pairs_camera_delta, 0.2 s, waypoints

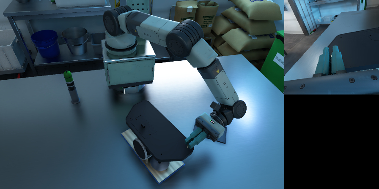R 171 171 688, -80 54 -26, -58 -58 58, 8. Camera 1517, 2 -72 -69

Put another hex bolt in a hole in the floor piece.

position x=+1 y=+0 z=+1 grip=-8
